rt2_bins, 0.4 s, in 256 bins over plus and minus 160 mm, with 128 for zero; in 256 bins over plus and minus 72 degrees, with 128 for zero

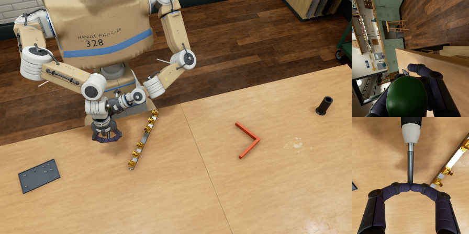R 471 -140 96, 0 1 -100, 26 96 1, 0, tips 0 -7 129, 0 6 130. L 295 -166 68, -21 -88 -42, 11 41 -91, 0, tips 0 2 140, 0 19 71. Base. Camera 1150 -151 1131, -54 24 -81, 40 92 1

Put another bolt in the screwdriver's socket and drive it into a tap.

0 128 128 128 128 128 128 255 128 130 126 128 124 126 124 129 128 128 128 128 255 128 128 128 128 128 128 128 128 128
